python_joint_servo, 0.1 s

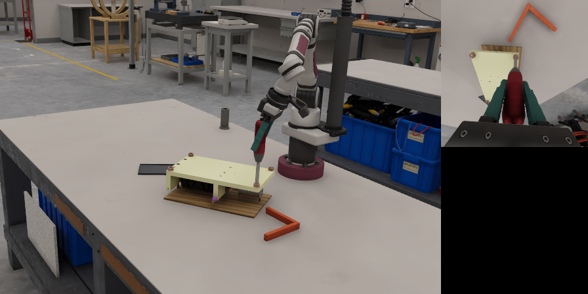R joints -38 26 90 -45 81 84, 376 187 225, 17 -30 -94, 87 50 0, 33. Camera 1306 1280 699, -56 -77 -32, -81 58 4
arm.servo_j([-0.663, 0.448, 1.571, -0.778, 1.413, 1.459])
arm.gripper.move(0.033)

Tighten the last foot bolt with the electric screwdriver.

arm.servo_j([-0.661, 0.446, 1.580, -0.772, 1.399, 1.465])
arm.gripper.move(0.000)
